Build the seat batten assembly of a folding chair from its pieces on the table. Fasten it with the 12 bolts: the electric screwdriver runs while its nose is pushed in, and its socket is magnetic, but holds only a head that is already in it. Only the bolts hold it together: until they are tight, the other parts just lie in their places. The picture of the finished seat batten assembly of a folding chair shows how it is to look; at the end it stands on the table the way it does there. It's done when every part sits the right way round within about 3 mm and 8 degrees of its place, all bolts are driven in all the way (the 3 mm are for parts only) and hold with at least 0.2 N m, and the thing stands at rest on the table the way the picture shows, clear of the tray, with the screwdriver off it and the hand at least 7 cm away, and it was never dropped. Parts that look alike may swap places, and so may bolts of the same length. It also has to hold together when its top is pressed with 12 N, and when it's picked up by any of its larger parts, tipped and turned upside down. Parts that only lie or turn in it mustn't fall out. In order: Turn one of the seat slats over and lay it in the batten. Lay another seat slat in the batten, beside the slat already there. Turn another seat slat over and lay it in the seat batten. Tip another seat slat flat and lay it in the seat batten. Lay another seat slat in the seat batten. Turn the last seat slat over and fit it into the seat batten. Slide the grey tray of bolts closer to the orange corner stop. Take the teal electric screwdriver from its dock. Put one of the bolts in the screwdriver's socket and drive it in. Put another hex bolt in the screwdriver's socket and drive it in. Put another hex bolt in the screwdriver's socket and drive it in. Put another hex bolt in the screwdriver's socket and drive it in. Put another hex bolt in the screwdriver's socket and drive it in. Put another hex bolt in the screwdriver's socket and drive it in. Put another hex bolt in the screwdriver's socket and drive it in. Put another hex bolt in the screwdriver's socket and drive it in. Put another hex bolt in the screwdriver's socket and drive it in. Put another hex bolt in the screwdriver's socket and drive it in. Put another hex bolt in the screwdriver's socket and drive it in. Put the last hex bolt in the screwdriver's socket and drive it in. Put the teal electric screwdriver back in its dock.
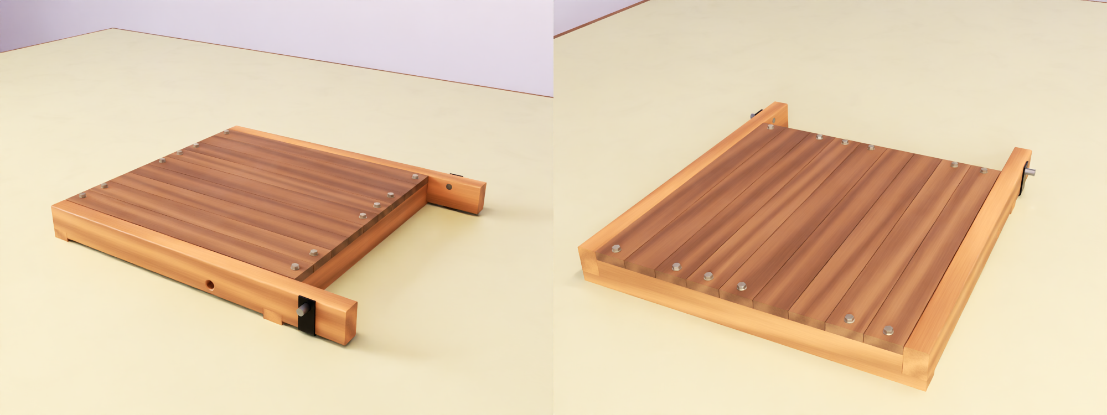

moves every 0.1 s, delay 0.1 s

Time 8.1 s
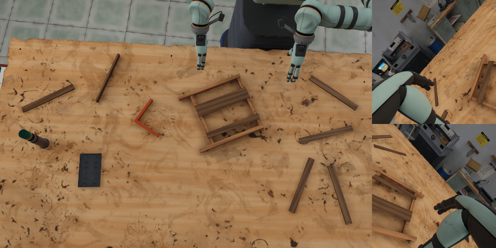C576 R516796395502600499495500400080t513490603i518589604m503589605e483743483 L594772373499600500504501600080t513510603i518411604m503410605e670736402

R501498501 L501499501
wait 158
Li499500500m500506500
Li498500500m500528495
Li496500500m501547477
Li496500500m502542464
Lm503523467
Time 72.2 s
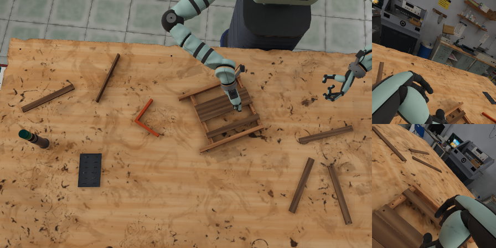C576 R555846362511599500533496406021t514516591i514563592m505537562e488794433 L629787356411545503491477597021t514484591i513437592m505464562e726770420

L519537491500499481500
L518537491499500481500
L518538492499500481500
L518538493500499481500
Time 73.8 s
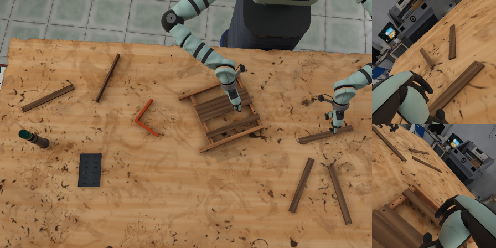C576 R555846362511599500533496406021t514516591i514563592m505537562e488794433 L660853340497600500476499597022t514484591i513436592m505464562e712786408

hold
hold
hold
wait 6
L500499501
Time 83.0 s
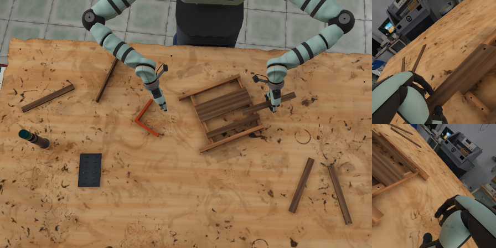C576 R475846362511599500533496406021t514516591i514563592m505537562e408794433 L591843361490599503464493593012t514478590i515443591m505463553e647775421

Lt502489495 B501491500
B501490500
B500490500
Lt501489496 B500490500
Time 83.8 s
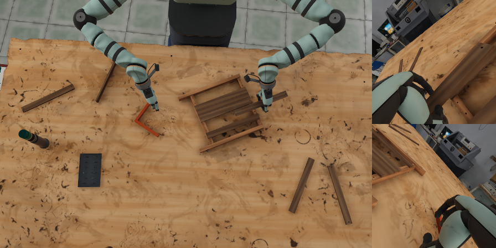C576 R466846362511599500533496406021t514516591i514563592m505537562e399794433 L583843361490599503464493593012t515478590i515443591m505463553e638775421

B500490500
B501490500
B501490500
B500491500
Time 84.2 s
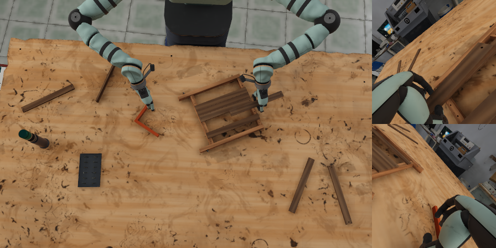C576 R461846362511599500533496406021t514516591i514563592m505537562e394794433 L578843361490599503464493593012t515478590i515443591m505463553e633775421

B500491500
B500491500
B500492500
B500493500
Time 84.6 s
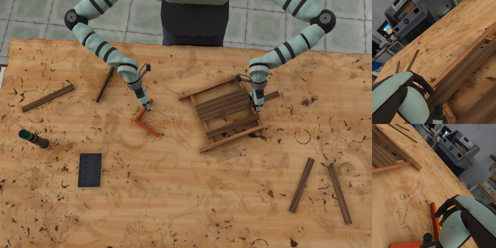C576 R458846362511599500533496406021t514516591i514563592m505537562e391794433 L574843362491599503464493593012t515478590i515443591m505463553e630775422

B501494500
B501494500
B500495500
B500496500
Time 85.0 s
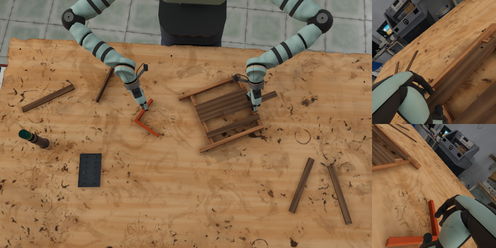C576 R455846362511599500533496406021t514516591i514563592m505537562e388794433 L572843362490599503464493593012t515478590i515443591m505463553e627775421

B501496500
hold
Lt500489495
B500500500
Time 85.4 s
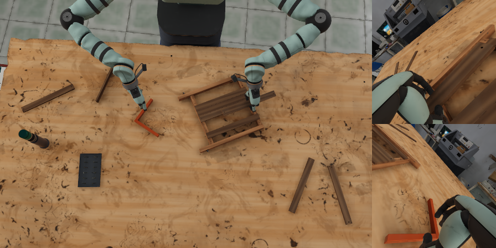C576 R454846362511599500533496406021t514516591i514563592m505537562e387794433 L571843362490599503464493593012t514478590i515443591m505463553e626775421

hold
hold
hold
hold
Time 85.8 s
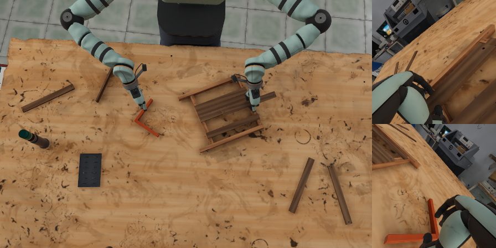C576 R454846362511599500533496406021t514516591i514563592m505537562e387794433 L571843362490599503464493593012t514478590i515443591m505463553e626775421

hold
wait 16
B500502500
B500503500
B500499500
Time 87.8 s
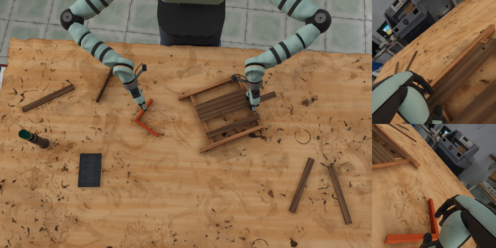C576 R455846362511599500533496406021t514516591i514563592m505537562e388794433 L571843361491599503464493593012t514478590i515443591m505463553e627775421

hold
B500500500
hold
hold
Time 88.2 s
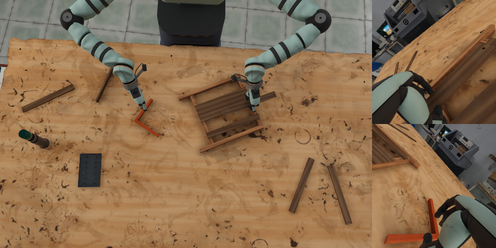C576 R454846362511599500533496406021t514516591i514563592m505537562e388794433 L571843362491599503464493593012t514478590i515443591m505463553e626775421

hold
hold
hold
hold
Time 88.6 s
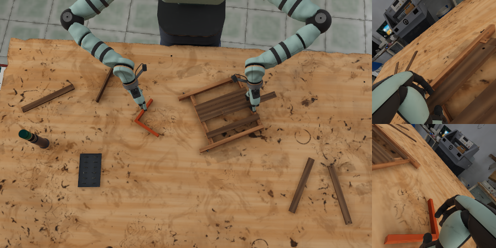C576 R454846362511599500533496406021t514516591i514563592m505537562e387794433 L571843362490599503464493593012t514478590i515443591m505463553e626775421

hold
hold
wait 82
L500498498
L500499490
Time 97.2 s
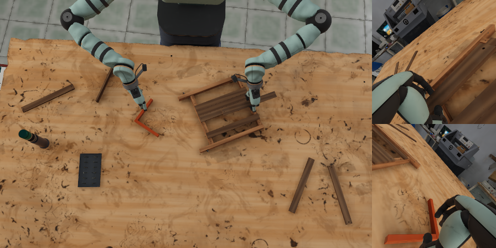C576 R454846362511599500533496406021t514516591i514563592m505537562e387794433 L571843361491599503464493593012t514478590i515443591m505463553e626775421

L500499483
L499499480
L499499483
L499499492
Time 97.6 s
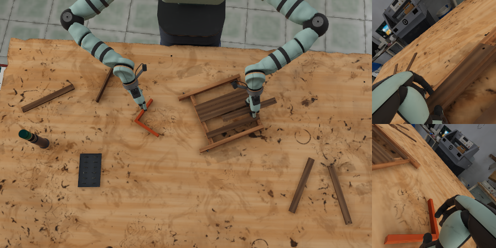C576 R454846362511599500533496406021t514516591i514563592m505537562e387794433 L570843353490599504464493593012t514478590i515443591m505463553e623777418

hold
hold
hold
hold
B499498500
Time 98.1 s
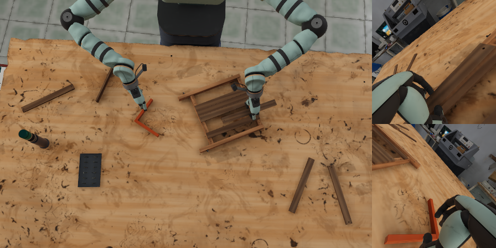C576 R454846362511599500533496406021t514516591i514563592m505537562e387794433 L570843352491599503464493593012t514478590i515443591m505463553e623777417

B496488500
B492474500
B488462500
L493494503 B485457500
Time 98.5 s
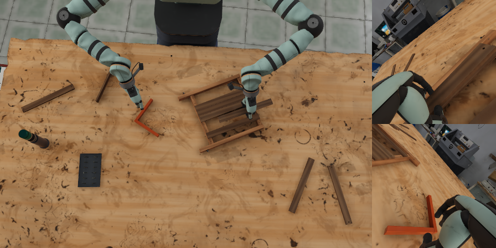C576 R445846365511599500533497406021t514516591i514563592m505537562e377794437 L561844356490599504464493593012t514478590i515443591m505463553e613777421

B486459500
B490469500
B494484500
hold
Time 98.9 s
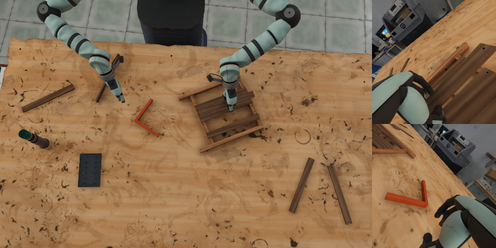C576 R430847372512599500533496406021t514516591i514563592m505537562e364795441 L545842362491600503464494593012t514478590i515443591m505463553e600777426

hold
L502499501
hold
hold
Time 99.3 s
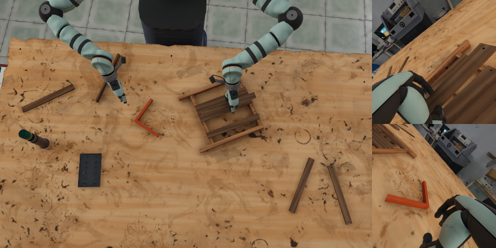C576 R432846371511599500533497406021t514516591i514563592m505537562e364794442 L548843361490599503464493593012t514478590i515443591m505463553e600777426

hold
hold
hold
hold
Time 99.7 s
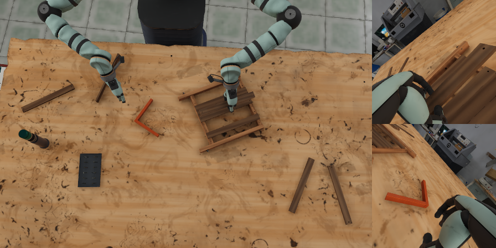C576 R431846371511599500533496406021t514516591i514563592m505537562e364794442 L547843361490599503464493593012t514478590i515443591m505463553e600777426

hold
hold
hold
hold
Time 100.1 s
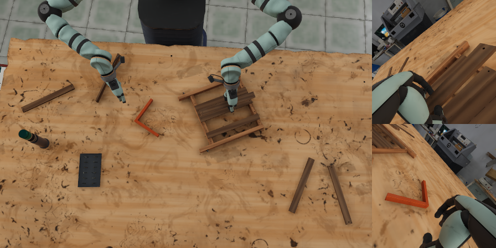C576 R431846371511599500533496406021t514516591i514563592m505537562e364794442 L547843361490599503464493593012t514478590i515443591m505463553e600777426

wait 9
Lt501489496
hold
L500500499
L502506495498501499500
L503513490495502499500
L505519486493502499500
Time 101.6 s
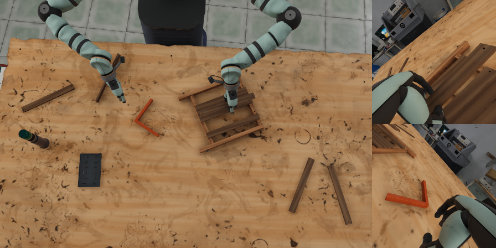C576 R431846371511599500533496406021t514516591i514563592m505537562e364794442 L548845359491600501465496593012t514478590i515443591m505463553e599780426

L507521486493502498500
L505518489495502499500
L502512494
L500508499
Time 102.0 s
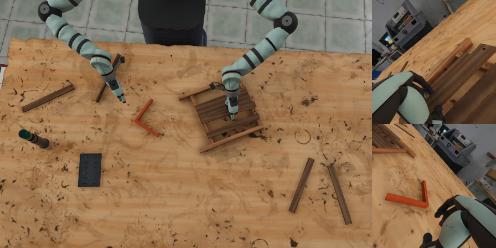C576 R431846371511599500533496406021t514516591i514563592m505537562e364794442 L550854353493600494467503594012t514478590i515443591m505463553e598786425

L500505500499500499500
L500503500
L499502501499499500500
L499502501500498500500
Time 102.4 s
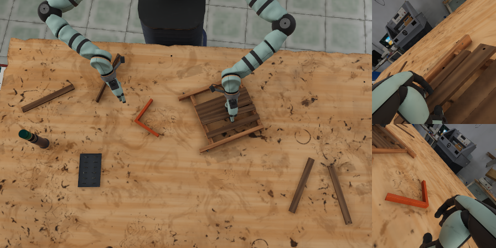C576 R431846371511599500533496406021t514516591i514563592m505537562e364794442 L550857353493600493467504594012t514478590i515443591m505463553e597788425

L500502501500498499500
L501501501500498499500
L501501501501497500500
L500501501501497500500
